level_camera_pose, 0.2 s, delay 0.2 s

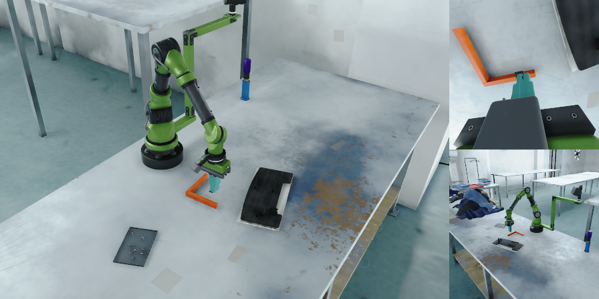R -9 933 1128, 0 100 1, 84 0 -55, 0. Camera 1005, 2 56 83, 100 -3 0
R498733532500600501584500445000

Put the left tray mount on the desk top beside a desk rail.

R519730542500600500553500415000
